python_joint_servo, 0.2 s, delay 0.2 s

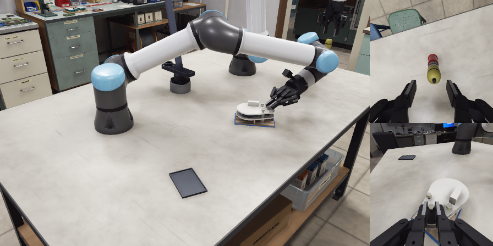R joints 46 65 37 39 115 -10, 469 48 73, -26 -87 -42, -95 30 -4, 13. L joints -60 -9 115 107 90 -165, 379 708 229, 0 0 -100, 96 -26 0, 56. Camera 1019 -997 628, -61 62 -50, 71 70 0
right.servo_j([0.800, 1.134, 0.644, 0.688, 2.004, -0.172])
right.gripper.move(0.013)
left.servo_j([-1.052, -0.149, 2.016, 1.867, 1.567, -2.888])
left.gripper.move(0.056)

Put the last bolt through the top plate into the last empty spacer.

right.gripper.move(0.028)
